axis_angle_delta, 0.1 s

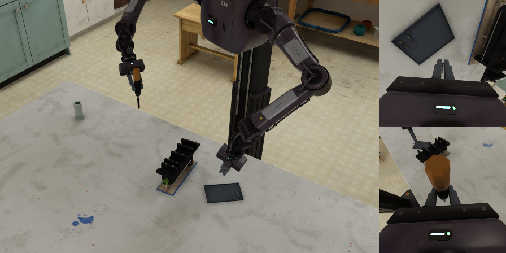R 406 -220 239, 20 74 -65, 97 -26 0, 28. L 345 307 76, 9 -31 -95, 34 -88 32, 6. Base. Camera 1302 1258 1332, -50 -62 -61, -78 62 1

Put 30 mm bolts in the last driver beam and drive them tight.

right position: 0.0 0.0 0.1; rotation: 0.67 0.51 -0.54 0.1; gripper: 0.0
left position: 0.8 -2.9 1.6; rotation: -0.44 -0.58 -0.69 19.7; gripper: 0.4
base: 0.0 0.0 0.0
